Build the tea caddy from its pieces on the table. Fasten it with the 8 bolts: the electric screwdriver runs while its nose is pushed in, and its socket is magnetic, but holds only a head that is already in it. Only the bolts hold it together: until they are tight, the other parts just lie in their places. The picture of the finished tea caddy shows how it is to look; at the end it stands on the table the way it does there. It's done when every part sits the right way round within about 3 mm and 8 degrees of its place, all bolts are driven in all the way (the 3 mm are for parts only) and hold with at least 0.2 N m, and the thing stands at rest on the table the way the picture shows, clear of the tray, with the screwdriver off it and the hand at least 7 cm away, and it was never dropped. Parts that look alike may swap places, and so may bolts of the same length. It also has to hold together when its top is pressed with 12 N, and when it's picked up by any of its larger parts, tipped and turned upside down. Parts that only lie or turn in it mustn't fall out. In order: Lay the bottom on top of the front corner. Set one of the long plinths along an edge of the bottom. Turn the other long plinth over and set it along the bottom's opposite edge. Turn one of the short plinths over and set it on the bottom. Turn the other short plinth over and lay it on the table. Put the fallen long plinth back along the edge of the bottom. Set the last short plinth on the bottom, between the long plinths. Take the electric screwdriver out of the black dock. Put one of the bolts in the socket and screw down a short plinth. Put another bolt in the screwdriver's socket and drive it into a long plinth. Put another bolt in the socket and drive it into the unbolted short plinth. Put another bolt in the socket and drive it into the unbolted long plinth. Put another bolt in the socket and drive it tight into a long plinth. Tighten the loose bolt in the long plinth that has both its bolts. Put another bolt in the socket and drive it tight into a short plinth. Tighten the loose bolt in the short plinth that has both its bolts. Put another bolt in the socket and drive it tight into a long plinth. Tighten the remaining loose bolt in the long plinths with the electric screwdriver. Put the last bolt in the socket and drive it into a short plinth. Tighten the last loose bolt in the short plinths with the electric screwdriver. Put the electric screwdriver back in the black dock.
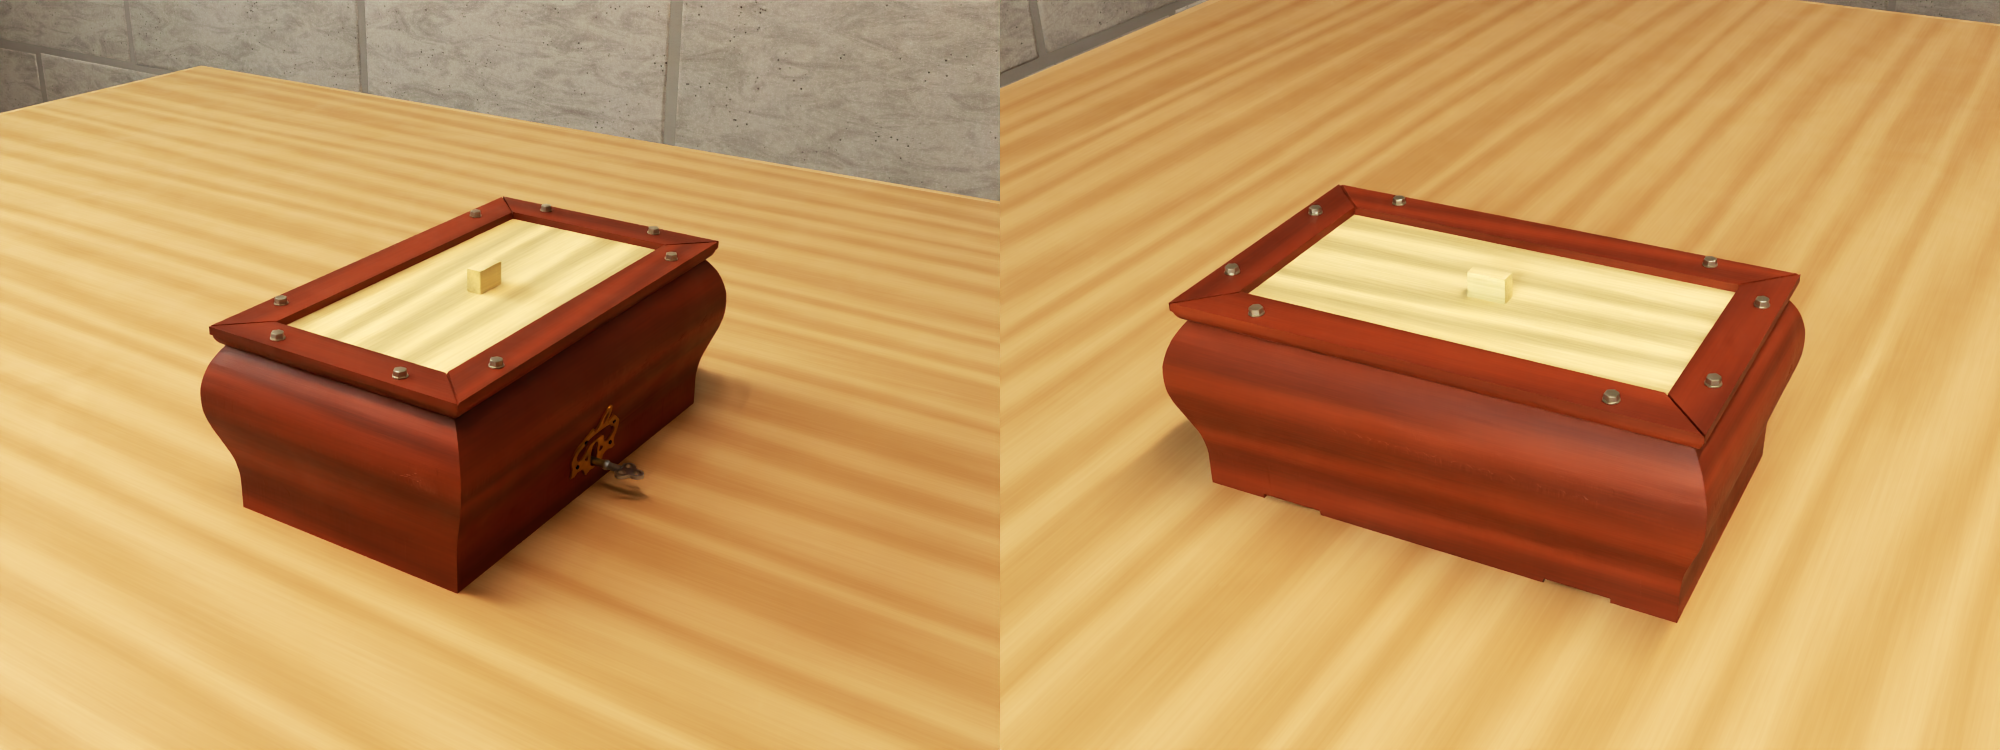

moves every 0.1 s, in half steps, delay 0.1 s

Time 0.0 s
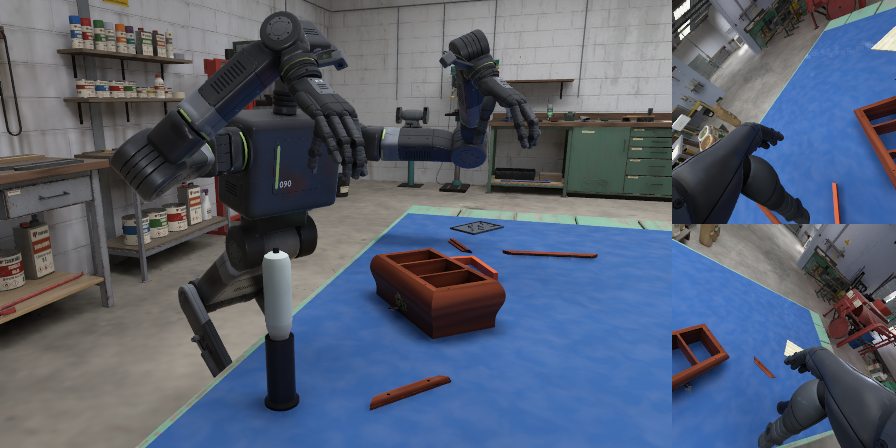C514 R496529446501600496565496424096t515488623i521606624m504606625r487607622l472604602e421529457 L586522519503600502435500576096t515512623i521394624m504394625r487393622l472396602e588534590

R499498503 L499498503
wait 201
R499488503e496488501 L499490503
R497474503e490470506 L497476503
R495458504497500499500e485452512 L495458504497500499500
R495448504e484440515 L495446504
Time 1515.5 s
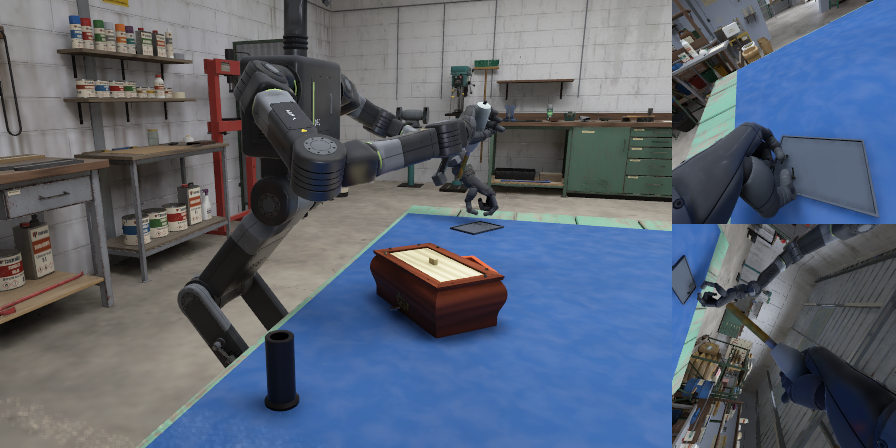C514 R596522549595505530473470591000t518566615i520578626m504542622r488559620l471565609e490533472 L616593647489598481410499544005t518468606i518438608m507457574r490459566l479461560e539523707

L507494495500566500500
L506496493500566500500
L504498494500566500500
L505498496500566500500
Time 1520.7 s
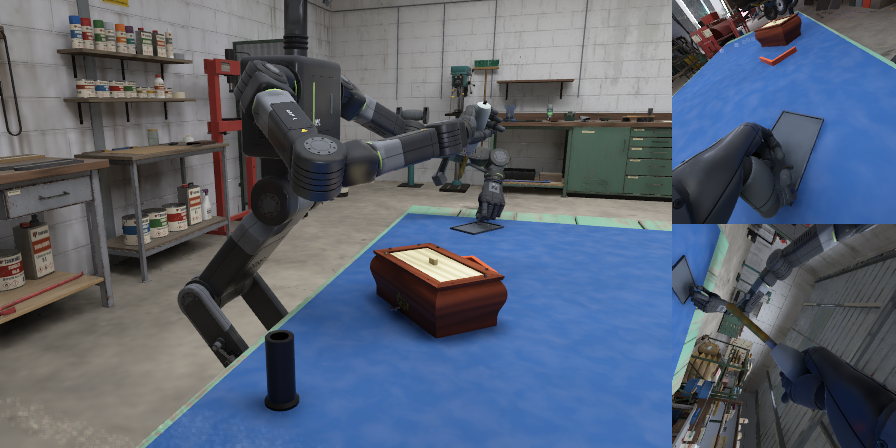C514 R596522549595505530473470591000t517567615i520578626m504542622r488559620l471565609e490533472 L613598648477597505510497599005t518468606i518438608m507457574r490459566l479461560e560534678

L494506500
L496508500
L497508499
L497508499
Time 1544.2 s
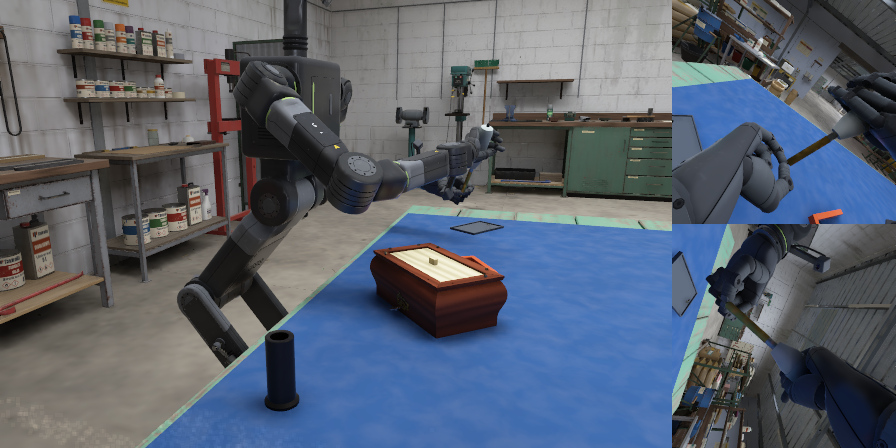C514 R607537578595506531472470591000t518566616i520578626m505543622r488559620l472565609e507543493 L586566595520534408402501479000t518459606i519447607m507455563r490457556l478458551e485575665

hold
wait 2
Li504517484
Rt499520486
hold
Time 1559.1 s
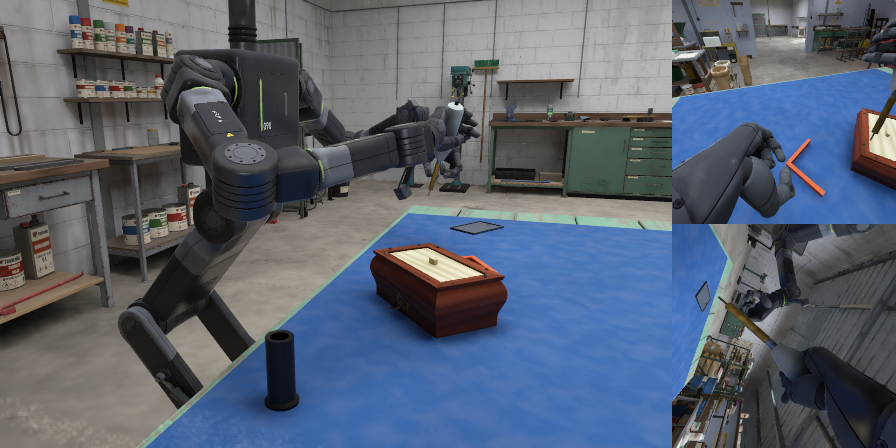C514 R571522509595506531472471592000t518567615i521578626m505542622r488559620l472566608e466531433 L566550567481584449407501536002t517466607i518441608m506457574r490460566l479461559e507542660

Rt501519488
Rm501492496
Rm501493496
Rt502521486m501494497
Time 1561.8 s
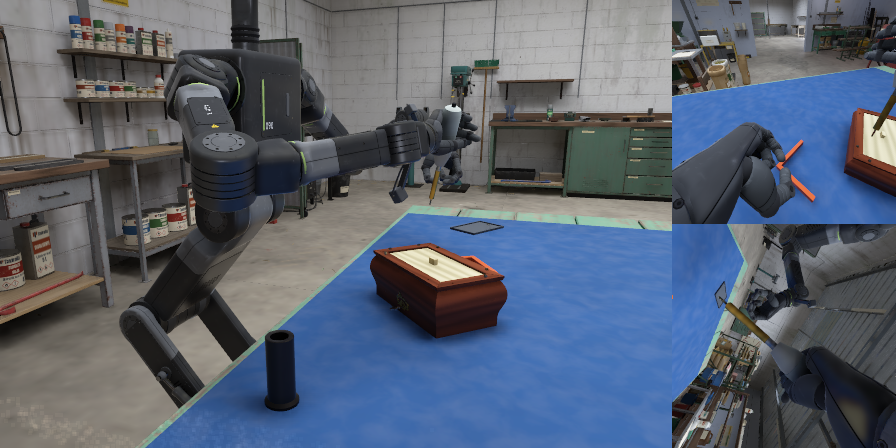C514 R566524494597508524478483596000t518565616i521578626m504542622r488559620l472565608e455526426 L562554553481585450407501536002t517466607i518441608m506457574r490460566l479461559e511550650

R467514403475512497500 L467524403504500499500
R470516404475512497500 L468522401
R472512406475512497500 L469522403502498499500
R473514407476512499500 L469522403501498497500
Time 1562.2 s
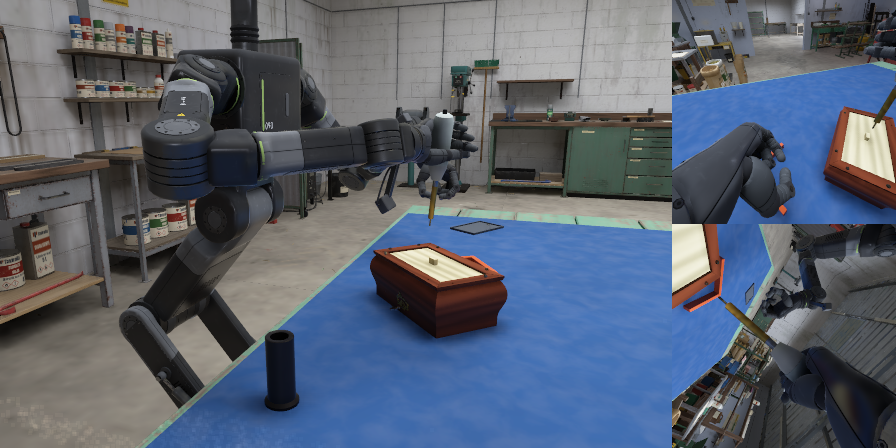C514 R560528474599508514485500599000t518565616i521578626m504542622r488559620l472565608e442521421 L556559533482586452407501536002t517466607i518441608m506457574r490460566l479461559e515559632

R470516411478512498500 L471520406503500497500
R472518421480510497500 L473518407
R472522432482508498500 L469520409502500499500
R480524452487506501500 L472518416502500499500
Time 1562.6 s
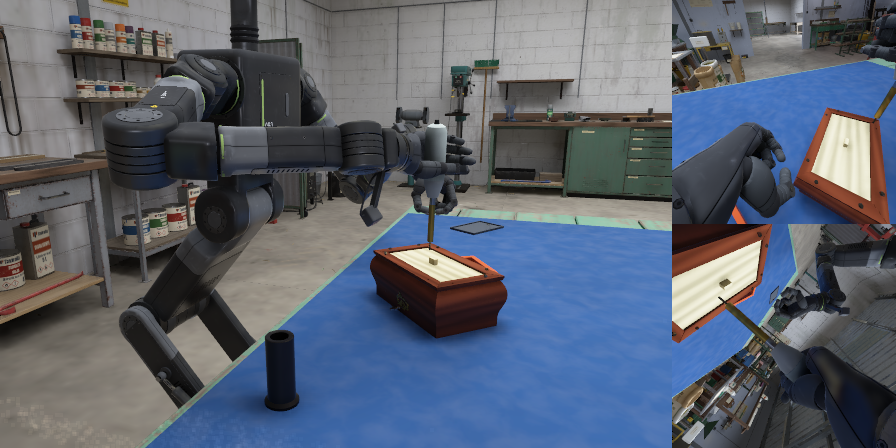C514 R554532457600507506493515599000t518565616i521578626m504542622r488559620l472565608e431518419 L550564513483587453407501536002t517466607i518441608m506457574r490460566l479461559e516564614

R487528473492504501500 L477518429502500499500
R496524489 L486514446
R499516498 L491510465502498499500
R500508500 L495504482
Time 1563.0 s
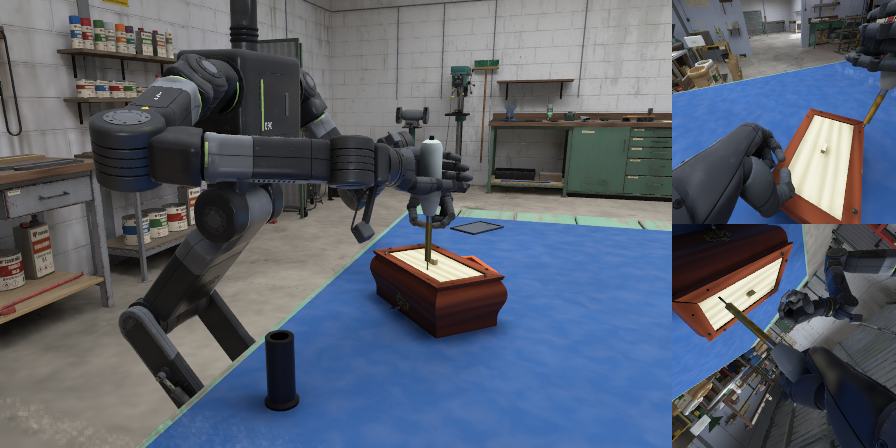C514 R553537452600507505494519598000t518565616i521578626m504542622r488559620l472565608e429519419 L547567501483587454407501536002t517466607i518441608m506457574r490460566l479461559e515566602

L496500495
hold
L499498503
hold
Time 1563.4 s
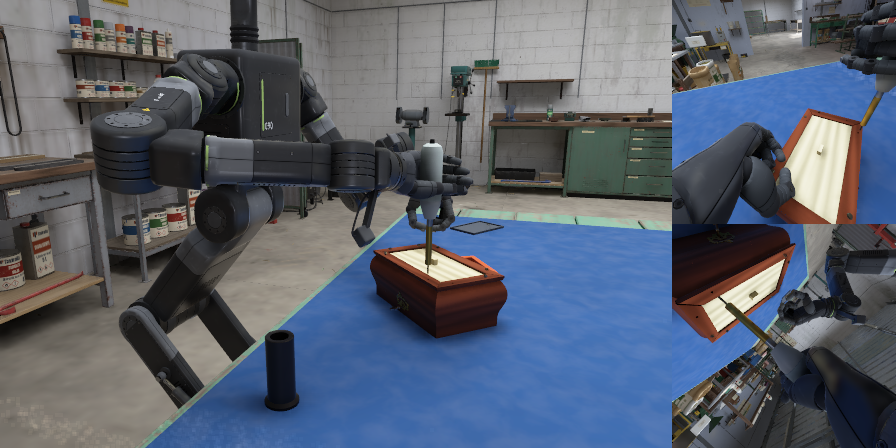C514 R553538452600507505494519598000t518565616i521578626m504542622r488559620l472565608e429520419 L546568500484588455406501535002t517466607i518441608m506457574r490460566l479461559e515566601

hold
L499498503
hold
hold
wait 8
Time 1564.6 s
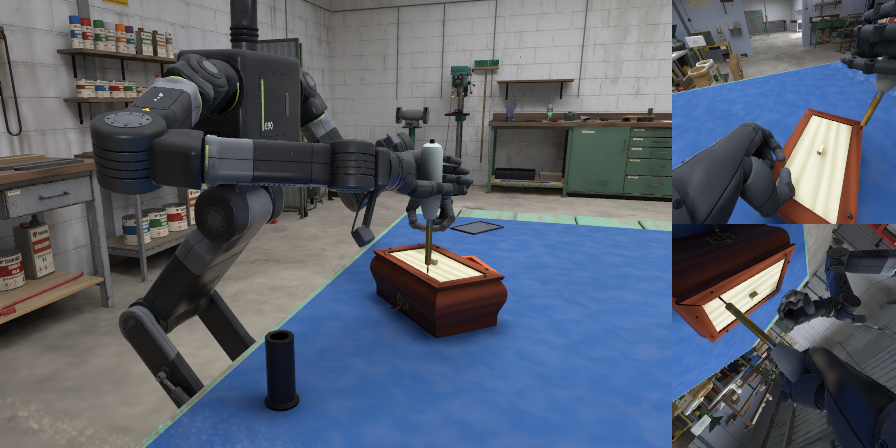C514 R553538452600507505494519598000t518565616i521578626m504542622r488559620l472565608e429520419 L546568500484588455406501535002t517466607i518441608m506457574r490460566l479461559e514566601

hold
hold
hold
hold
hold
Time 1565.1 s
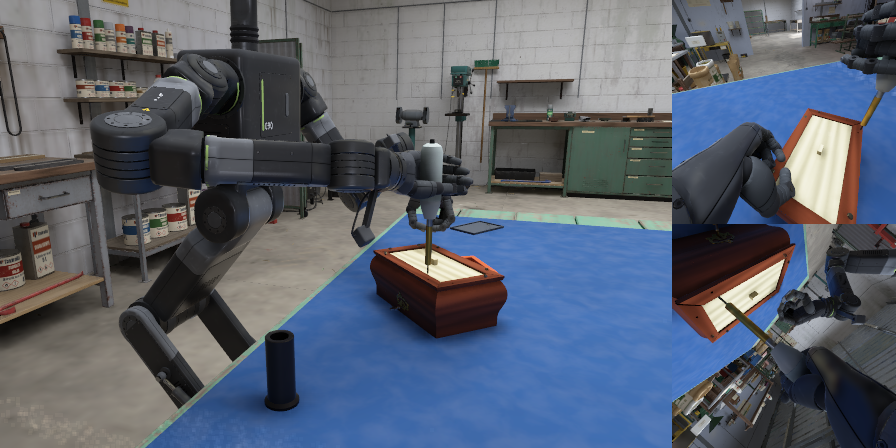C514 R553538452600507505494519598000t518565616i521578626m504542622r488559620l472565608e429520419 L546568500484588455406501535002t517466607i518441608m506457574r490460566l479461559e514566601

hold
hold
hold
hold
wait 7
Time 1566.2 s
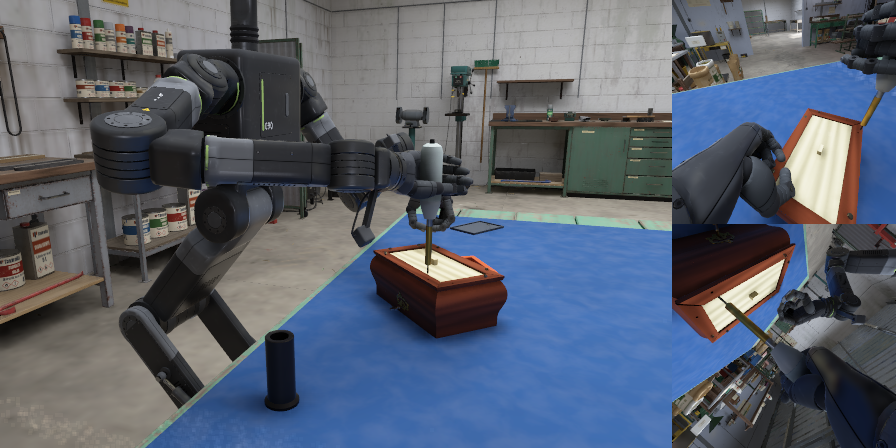C514 R553538452600507505494519598000t518565616i521578626m504542622r488559620l472565608e429520419 L546568500484588455406501535002t517466607i518441608m506457574r490460566l479461559e514566601

hold
hold
hold
Rl501500500
hold
Rt503521486
hold
Rl500501500
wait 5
R499498503
R499500503
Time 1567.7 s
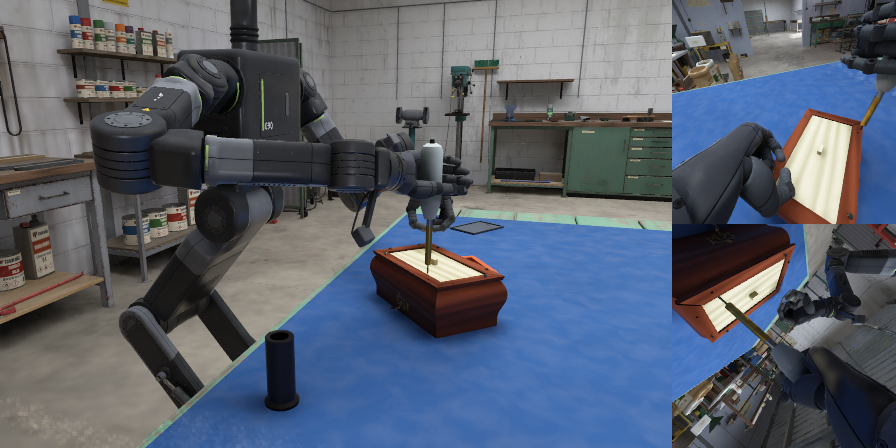C514 R553538452600507505494519598000t518565616i521578626m504542622r488559620l472566608e429520419 L546568500484588455406501535002t517466607i518441608m506457574r490460566l479461559e514566601

R499502503
R499502503
R500502504
R500500504l499500500
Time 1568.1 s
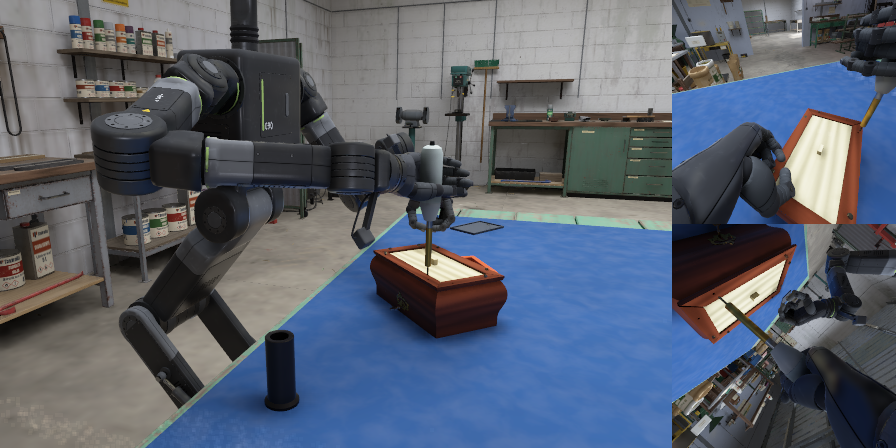C514 R553539452600507505494519598000t518565616i521578626m504542622r488559620l472566608e429520420 L546568500484588455406501535002t517466607i518441608m506457574r490460566l479461559e515566601

R501502502
R501502502
R499502503l500499500
R499500503t502520486
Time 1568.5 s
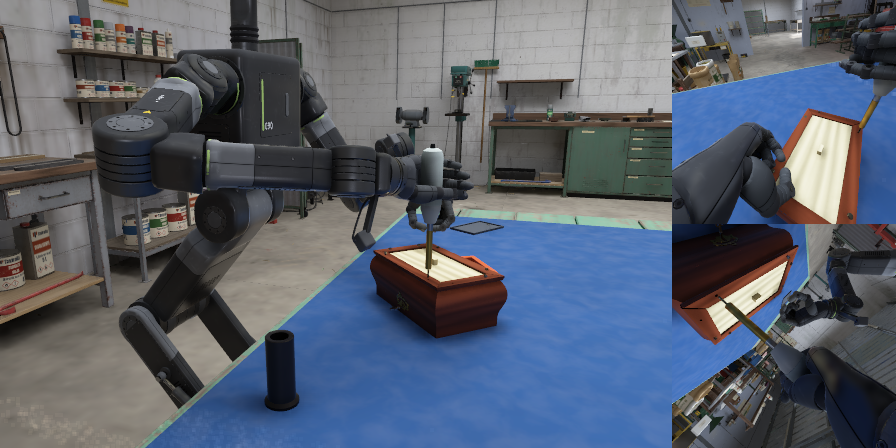C514 R553540452600507505494519598000t518565616i521578626m504542622r488559620l471566608e430521420 L546568500484588455406501535002t517466607i518441608m506457574r490460566l479461559e514566601

R499500503
Rl501500500
R499498503m501493496
R501498502t501518488
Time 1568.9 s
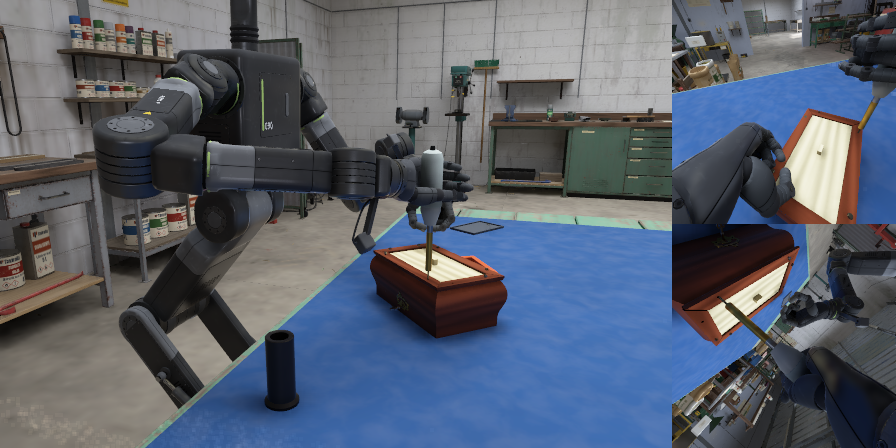C514 R553540452600507505494519598000t518567615i521578626m504542622r488559620l472566608e430521420 L546568500484588455406501535002t517466607i518441608m506457574r490460566l479461559e514566601

hold
R499498503
R497498503m501494497
hold
R497498503
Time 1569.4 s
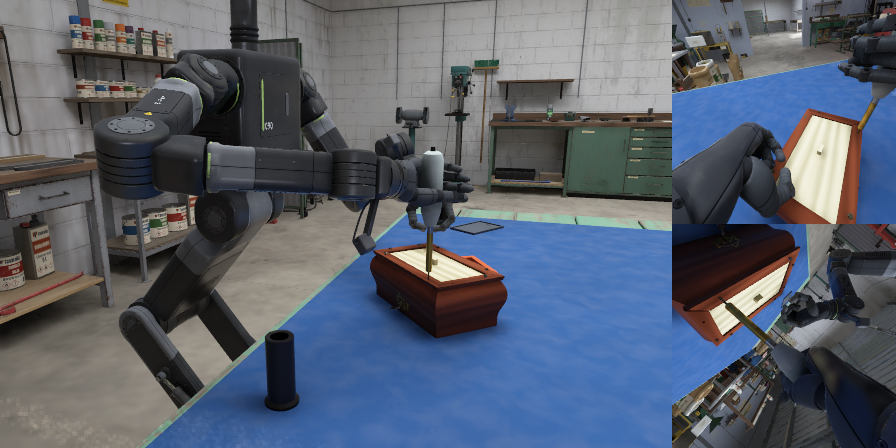C514 R553541452600507505494519598000t518567615i521578626m504542622r488559620l472566608e430521420 L546568500484588455406501535002t517466607i518441608m506457574r490460566l479461559e514566601

Rm501493497
hold
R498498501
Rm501493496
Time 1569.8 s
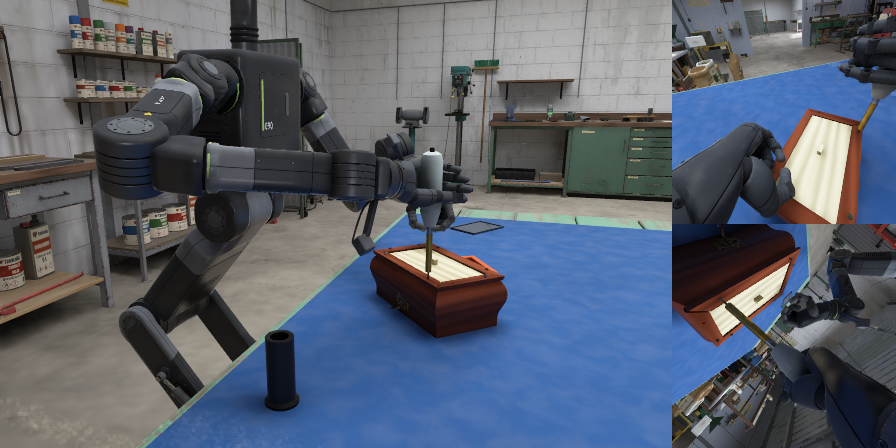C514 R553541452600507505494519598000t518567615i521578626m505543623r488559620l472566608e430522420 L546568500484588455406501535002t517466607i518441608m506457574r490460566l479461559e514566601

R499498503
hold
R500498504m501493496
hold
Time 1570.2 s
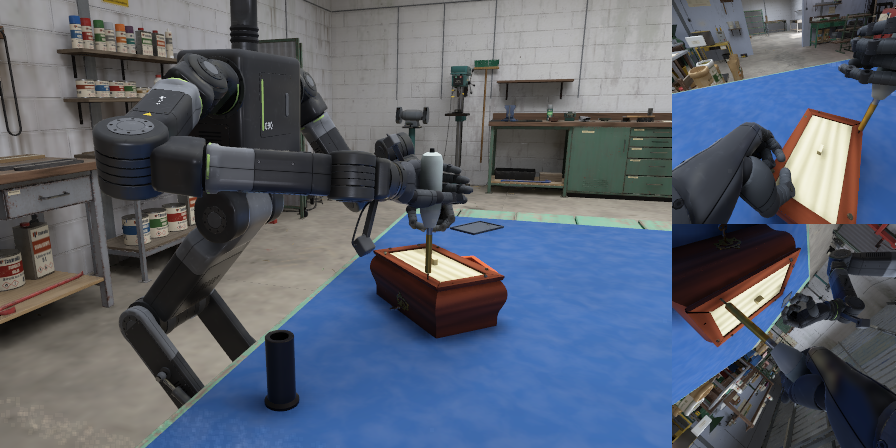C514 R553541452600507505494519598000t518567615i521578626m504542622r488559620l472566608e430522420 L546568500484588455406501535002t517466607i518441608m506457574r490460566l479461559e514566601

R499498503
Rm501494497
hold
hold
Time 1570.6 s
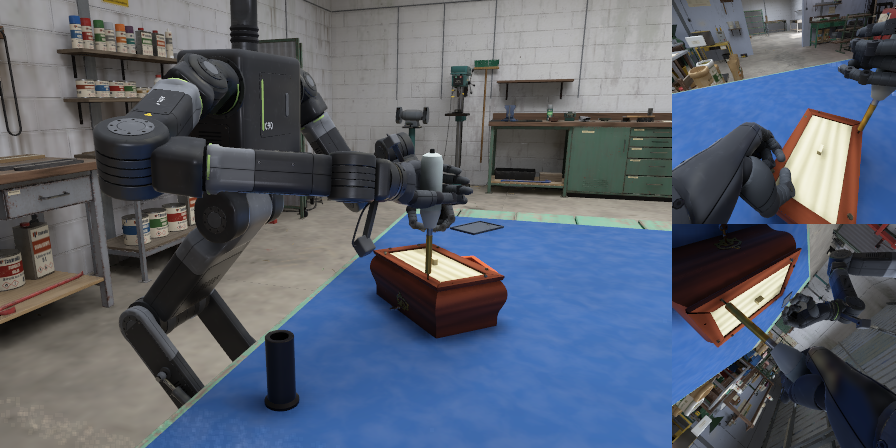C514 R553542452600507505494519598000t518567615i521578626m504542622r488559620l472566608e430522420 L546568500484588455406501535002t517466607i518441608m506457574r490460566l479461559e514566601

Rm501492496e497520508
hold
Rm501493496
Rm501493497
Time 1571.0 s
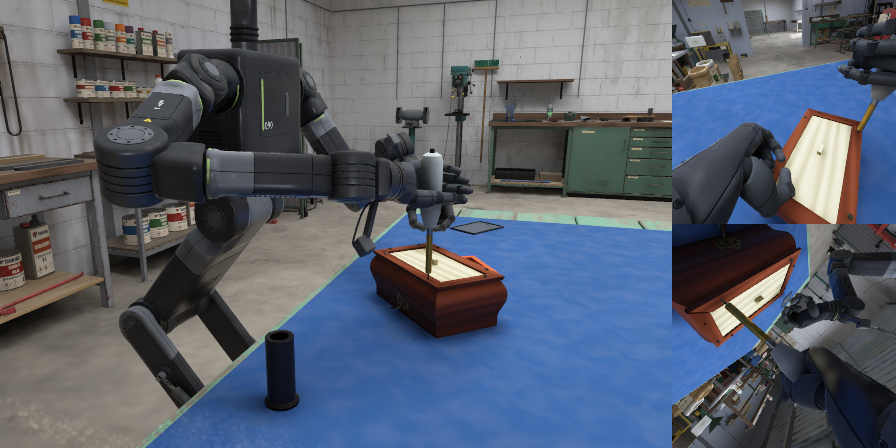C514 R553542452600507505494519598000t518566615i521578626m505542622r488559620l472566608e429525421 L546568500484588455406501535002t517466607i518441608m506457574r490460566l479461559e514566601

hold
hold
Rm501492495
hold
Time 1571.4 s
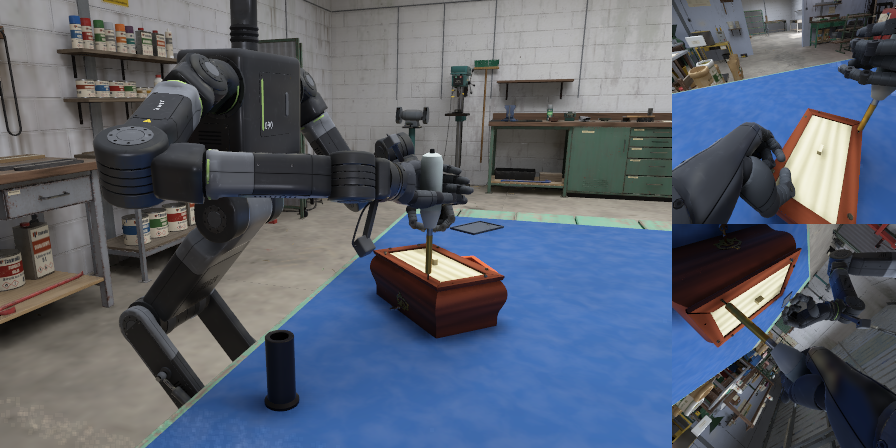C514 R553542452600507505494519598000t518567615i521578626m504543623r488559620l472566608e429525421 L546568500484588455406501535002t517466607i518441608m506457574r490460566l479461559e514566601

hold
Rm500494497
hold
hold
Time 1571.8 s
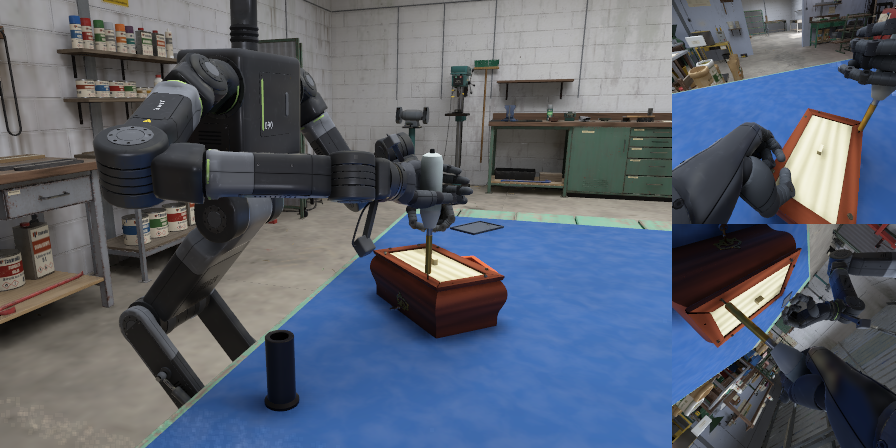C514 R553542452600507505494519598000t518566615i521578626m505543622r488559620l472566608e429525421 L546568500484588455406501535002t517466607i518441608m506457574r490460566l479461559e514566601

hold
hold
hold
hold
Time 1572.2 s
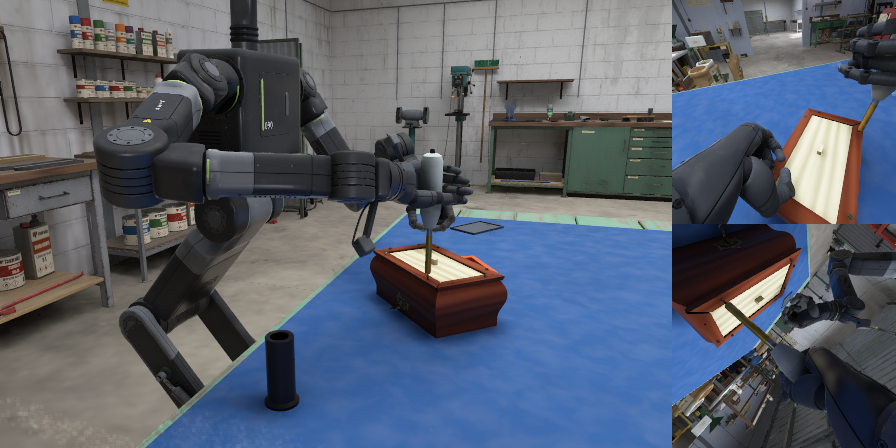C514 R553542452600507505494519598000t519566615i521578626m505543622r488559620l472566608e429525421 L546568500484588455406501535002t517466607i518441608m506457574r490460566l479461559e514566601

hold
hold
hold
hold
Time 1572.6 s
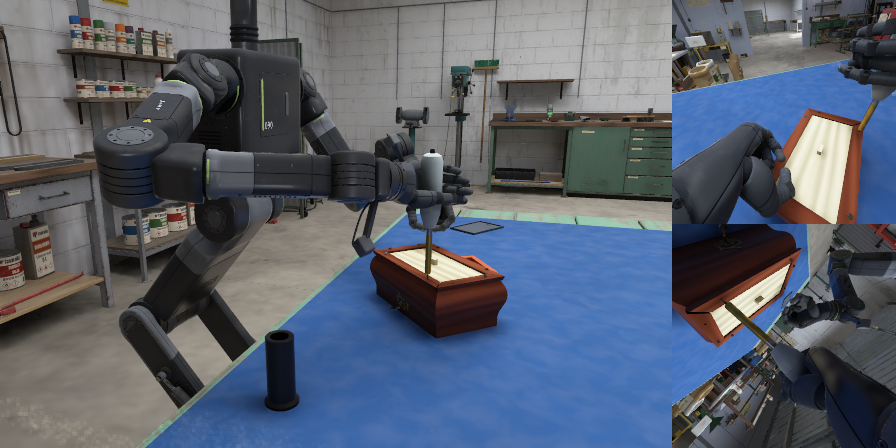C514 R553542452600507505494519598000t519566615i521578626m505543622r488559620l472566608e429525421 L546568500484588455406501535002t517466607i518441608m506457574r490460566l479461559e514566601

hold
hold
hold
hold
hold
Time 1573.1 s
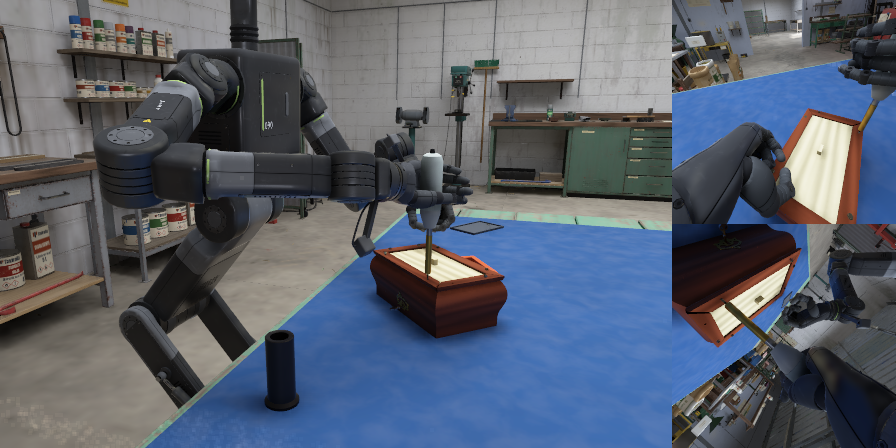C514 R553542452600507505494519598000t519566615i521578626m505543622r488559620l472566608e429525421 L546568500484588455406501535002t517466607i518441608m506457574r490460566l479461559e514566601

hold
Rt500519488
hold
Rt500519487
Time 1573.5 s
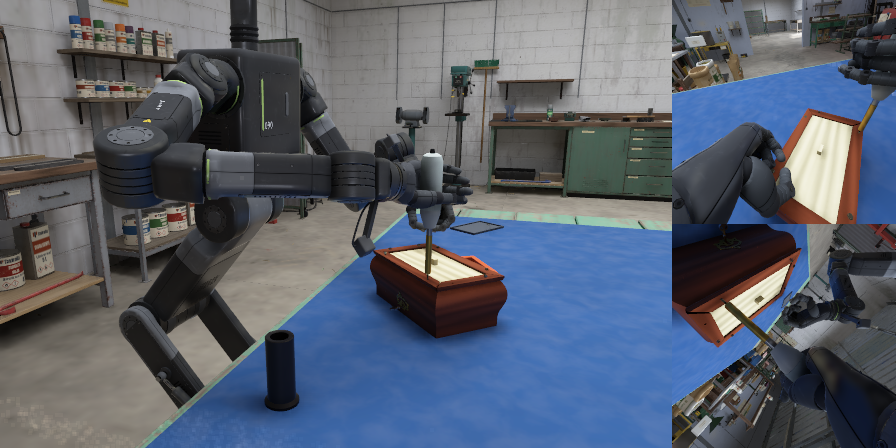C514 R553542452600507505494519598000t519565616i521578626m505543622r488559620l472566608e429525421 L546568500484588455406501535002t517466607i518441608m506457574r490460566l479461559e514566601

hold
hold
hold
hold
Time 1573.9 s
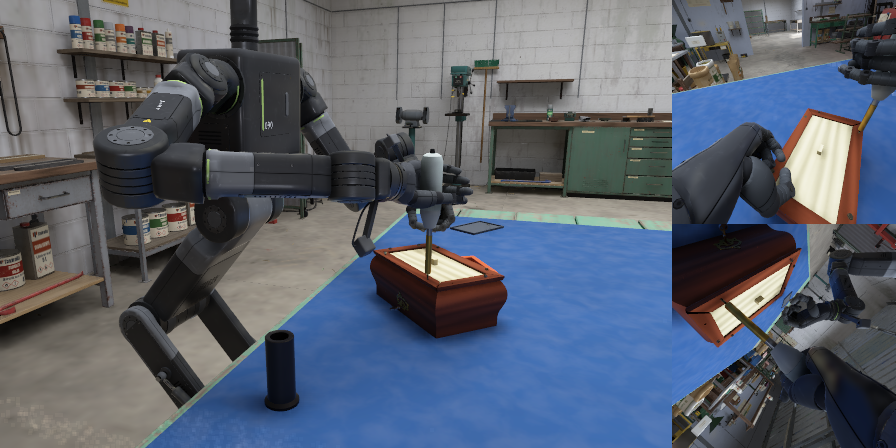C514 R553542452600507505494519598000t519567615i521578626m505543622r488559620l472566608e429525421 L546568500484588455406501535002t517466607i518441608m506457574r490460566l479461559e514566601

Rl501500500
hold
hold
hold
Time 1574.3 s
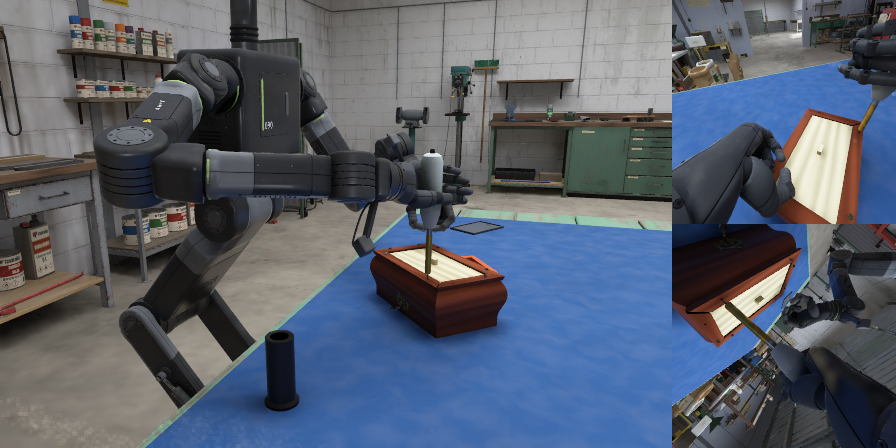C514 R553542452600507505494519598000t519567615i521578626m505543622r488559620l473566608e429525421 L546568500484588455406501535002t517466607i518441608m506457574r490460566l479461559e514566601

hold
hold
R501498502m500492496
R501500504
R501500504t500518488
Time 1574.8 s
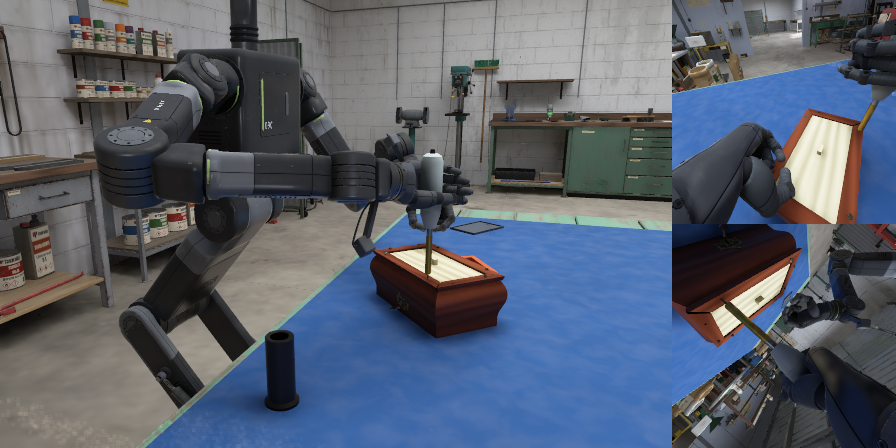C514 R553542452600507505494519598000t518567615i521578626m505543622r488559620l473566608e429525421 L546568500484588455406501535002t517466607i518441608m506457574r490460566l479461559e514566601

R499500503
R499500503l499500500
hold
hold
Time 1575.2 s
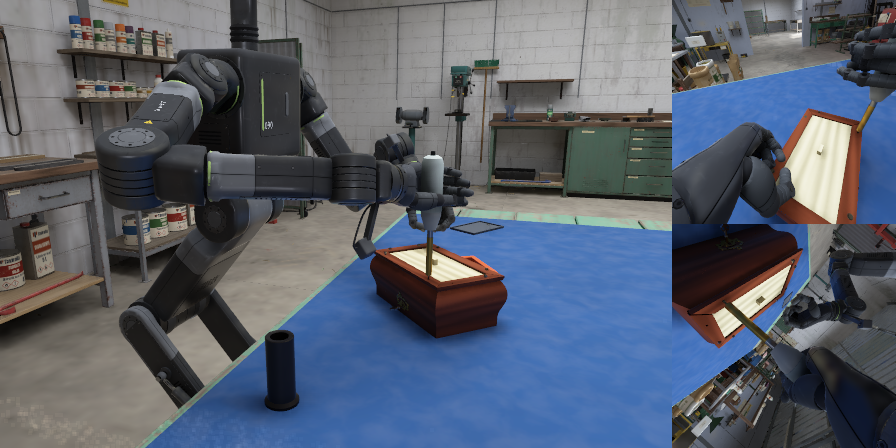C514 R553543452600507505494519598000t518567615i521578626m504543622r488559620l472567608e430525421 L546568500484588455406501535002t517466607i518441608m506457574r490460566l479461559e514566601

R500498504
hold
R497498503m501492495
R496498501
Rm501492496
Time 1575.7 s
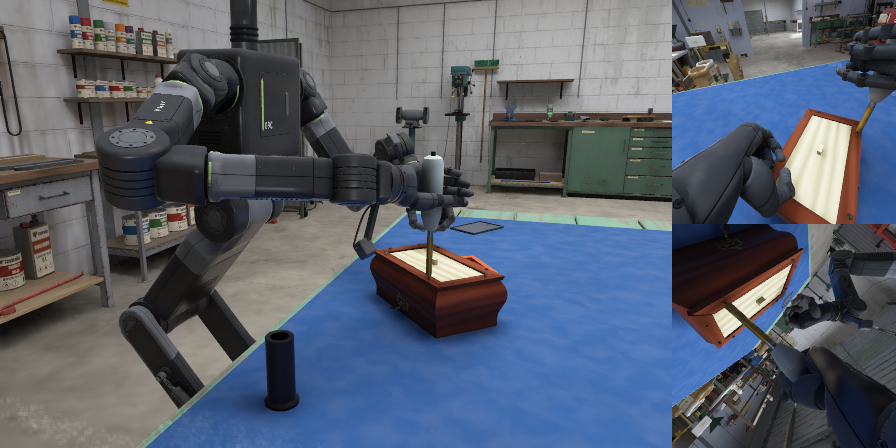C514 R553543452600507505494519598000t518567615i521578626m505542622r488559620l472567608e429525421 L546568500484588455406501535002t517466607i518441608m506457574r490460566l479461559e514566601

R498498501
R500498500
hold
R503498501
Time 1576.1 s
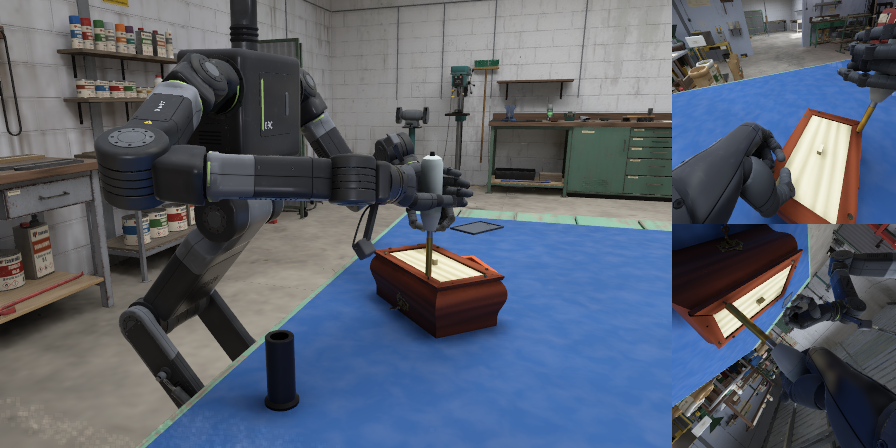C514 R553543452600507505494519598000t518566615i521578626m504542622r488559620l472567608e430525421 L546568500484588455406501535002t517466607i518441608m506457574r490460566l479461559e514566601

R501496504
hold
R500496504
R498496505
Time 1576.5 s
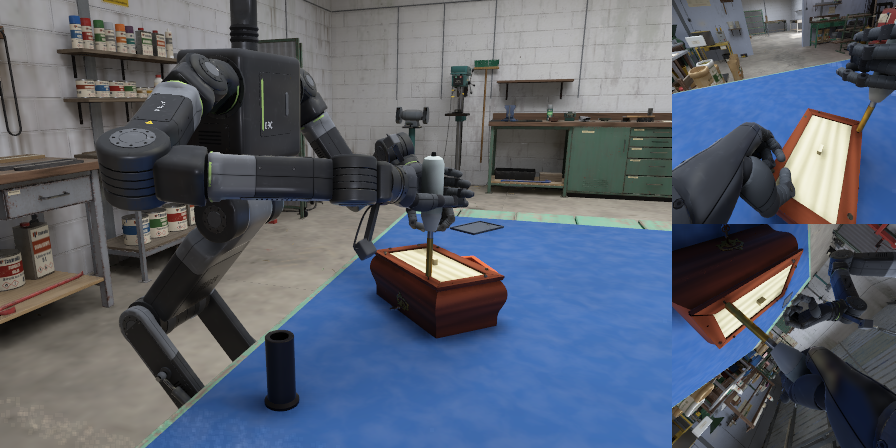C514 R553543452600507505494519598000t518566615i521578626m504542622r488559620l472567608e430525421 L546568500484588455406501535002t517466607i518441608m506457574r490460566l479461559e514566601

hold
R495496504
R496496501
hold
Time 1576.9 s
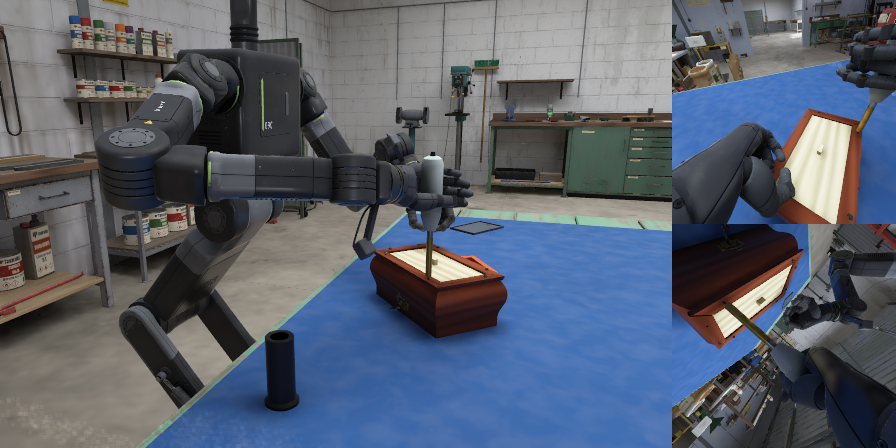C514 R553543452600507505494519598000t518566615i521578626m504542622r488559620l472567608e429525421 L546568500484588455406501535002t517466607i518441608m506457574r490460566l479461559e514566601

R500498500
R501498502
hold
hold
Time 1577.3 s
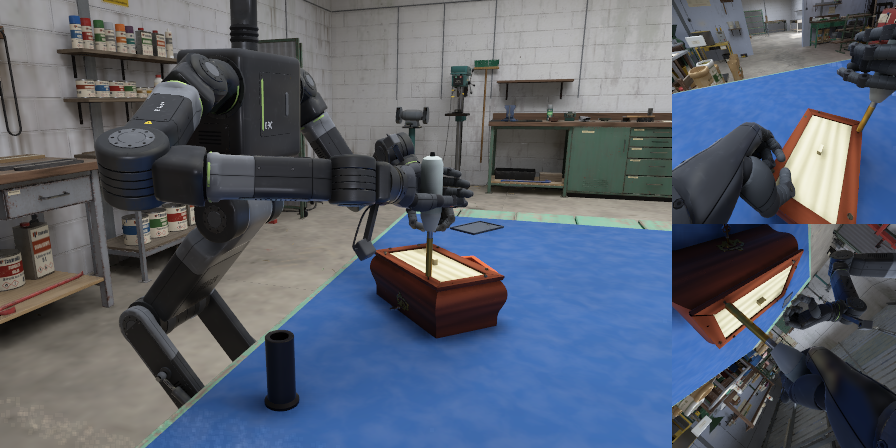C514 R553543452600507505494519598000t518566615i521578626m504542622r488559620l472567608e430525422 L546568500484588455406501535002t517466607i518441608m506457574r490460566l479461559e514566601

R499498503
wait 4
Re498512505
hold
hold
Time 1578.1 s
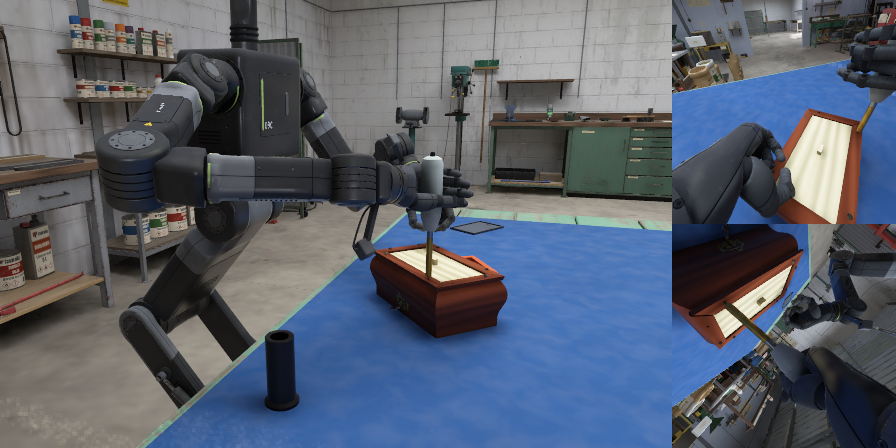C514 R553543452600507505494519598000t517566615i521578626m504542622r488559620l472567608e429527422 L546568500484588455406501535002t517466607i518441608m506457574r490460566l479461559e514566601

Rm501492495
Rt502519488
hold
Rt502519487
Rm501493497
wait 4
Rm501492495
hold
hold
Rm501493497l501499500
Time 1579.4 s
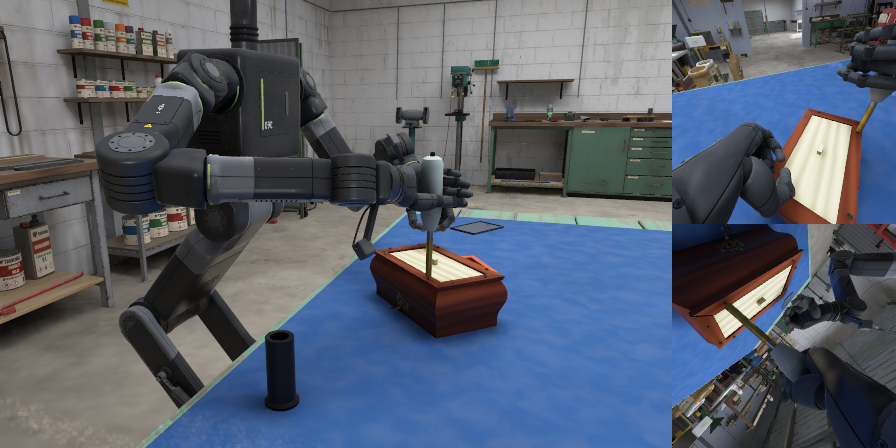C514 R553543452600507505494519598000t518567615i521578626m505542621r488559620l472567608e429527422 L546568500484588455406501535002t517466607i518441608m506457574r490460566l479461559e514566601

hold
hold
Rm501492495
hold
hold
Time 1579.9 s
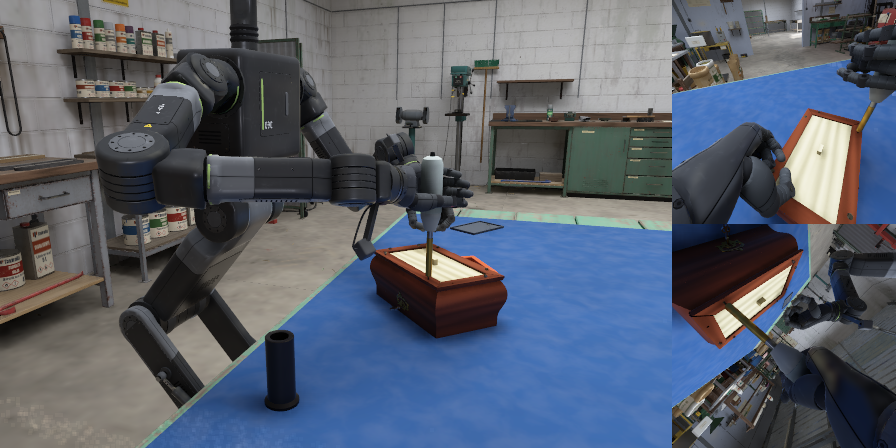C514 R553543452600507505494519598000t518567615i521578626m505542621r488559620l472566608e429527422 L546568500484588455406501535002t517466607i518441608m506457574r490460566l479461559e514566601

Rm501493497
hold
hold
Rm501492495l499500500
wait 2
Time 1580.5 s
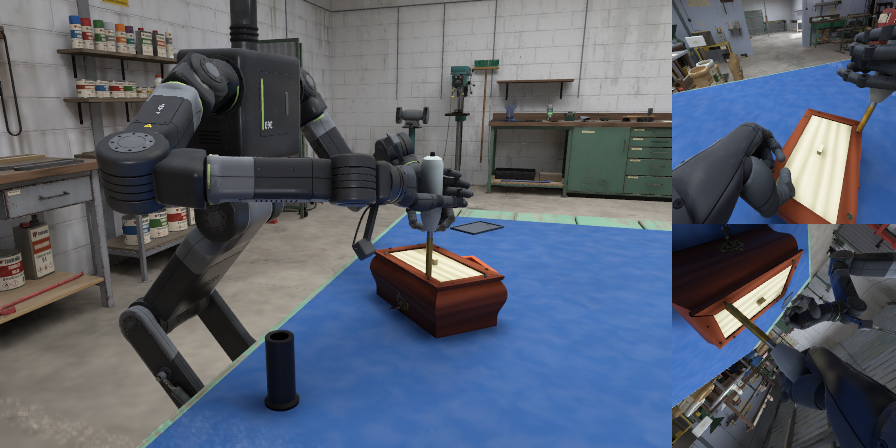C514 R553543452600507505494519598000t518567615i521578626m505542621r488559620l472566608e429527422 L546568500484588455406501535002t517466607i518441608m506457574r490460566l479461559e514566601

Rm501493497
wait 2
Rl501500500
Rm501492495
hold
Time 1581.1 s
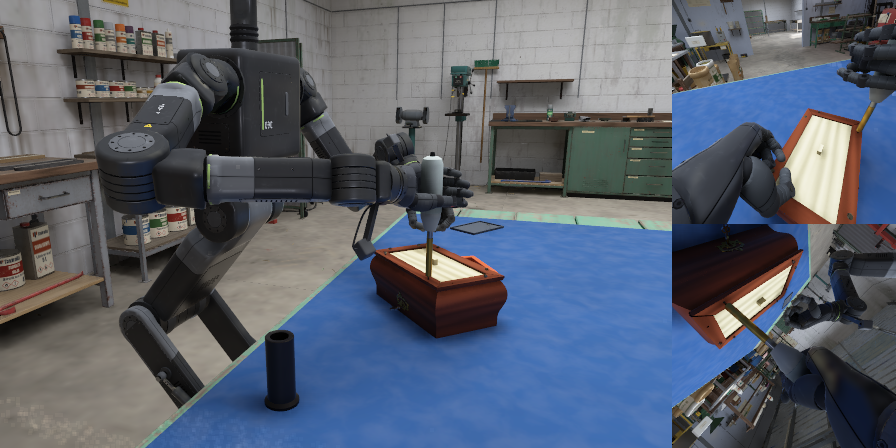C514 R553543452600507505494519598000t518567615i521578626m504542622r488559620l472566608e429527422 L546568500484588455406501535002t517466607i518441608m506457574r490460566l479461559e514566601

hold
hold
Rm501493497
hold
hold
